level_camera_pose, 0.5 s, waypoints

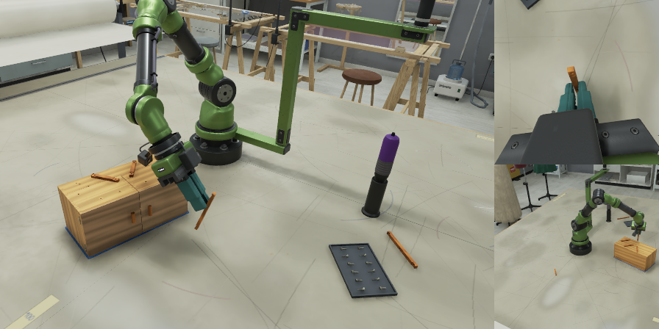R -67 472 637, 52 83 -21, -37 0 -93, 8. Camera 1348, 3 51 86, 100 -6 0
R483618409552583479463500407008

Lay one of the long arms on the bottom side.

R477615411520594472419500442005
